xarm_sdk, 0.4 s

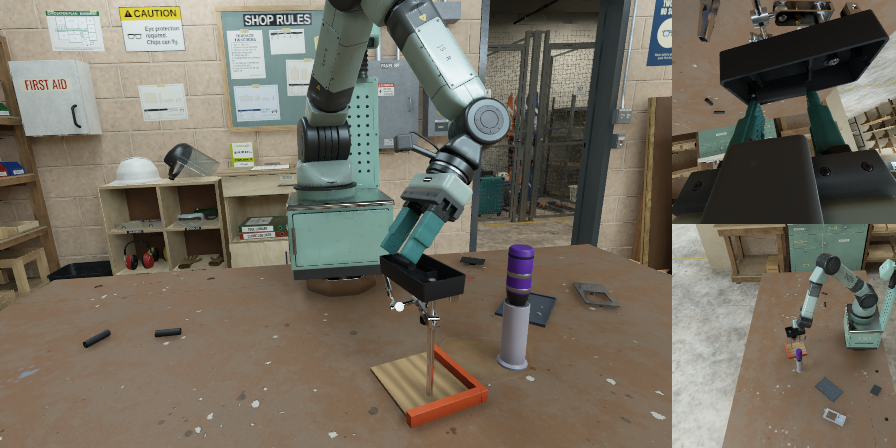R 416 59 224, 24 -60 -76, 96 27 8, 48. Camera 917 -73 391, -97 7 -24, 8 100 -4
arm.set_servo_cartesian([416.0, 59.1, 223.9, 173.7, 40.1, 101.9])
arm.set_gripper_position(430)

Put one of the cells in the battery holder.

arm.set_servo_cartesian([415.5, 59.0, 219.8, 178.3, 40.0, 104.9])
arm.set_gripper_position(340)
